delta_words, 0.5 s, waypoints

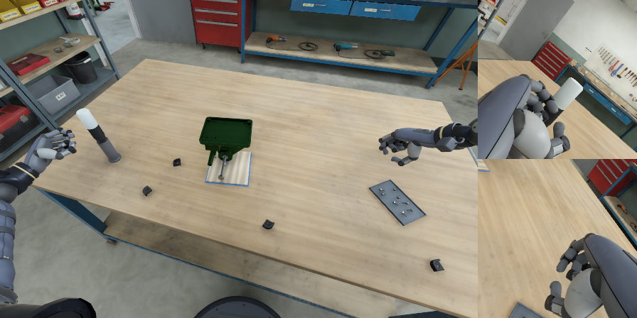R 462 497 421, -11 99 -2, -43 -3 90, 6, tips 17 32 106, 18 62 108, 6 44 74, -10 40 66, -21 39 60. L -499 459 464, 85 12 51, 48 19 -85, 6, tips 18 -32 106, 18 -62 108, 6 -44 74, -10 -40 66, -22 -39 60. Base. Head 7 50. Camera 635, 0 77 64, 100 0 0

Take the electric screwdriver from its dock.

R right 102 down 41 near 26 tipaway 1 ccw 7 tipright 4 open 1t500501500i500500500m500500500r500500500l500500500 L left 29 down 5 away 46 tipaway 2 ccw 2 tipright 10 open 1t500500500i500500500m500501500r500500500l500499500 B500500500
